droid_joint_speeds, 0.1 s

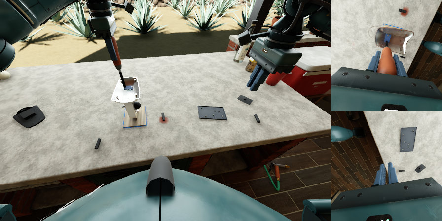R joints 97 59 -77 104 -81 108 -46, 432 -290 288, 0 0 -100, 100 5 0, 9. L joints 105 20 -86 52 -84 105 -51, 590 175 324, 0 -2 -100, -99 -10 0, 34. Torso joints 356. Base. Camera 109 -2 524, 68 -2 -73, -3 -100 0

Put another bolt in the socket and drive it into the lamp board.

[0.00, 0.00, 0.00, -0.01, 0.00, 0.00, 0.00, 0.92, -0.03, 0.00, 0.00, 0.02, -0.01, -0.03, 0.01, 1.00, 0.000, 0.000, 0.000, 0.00]
